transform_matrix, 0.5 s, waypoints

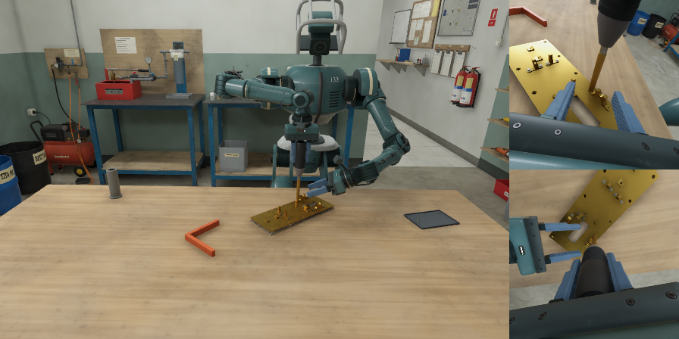R 465 -116 949, 1 0 -100, 5 -100 0, 37. L 473 -71 830, -19 -88 -43, -98 21 0, 56. Base. Camera 1585 -283 1347, -93 1 -37, 0 100 0
right matrix: 0.999 0.049 0.012 0.465 0.049 -0.999 -0.001 -0.116 0.012 0.001 -1.000 0.949; gripper: 0.037
left matrix: -0.090 -0.978 -0.188 0.473 -0.424 0.209 -0.882 -0.071 0.901 0.000 -0.433 0.830; gripper: 0.056
base: 0.000 0.000 0.000

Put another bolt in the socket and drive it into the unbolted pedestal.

right matrix: 0.999 0.049 0.018 0.465 0.049 -0.999 -0.004 -0.116 0.017 0.005 -1.000 0.941; gripper: 0.027
left matrix: -0.090 -0.978 -0.188 0.473 -0.423 0.209 -0.882 -0.071 0.901 0.000 -0.433 0.830
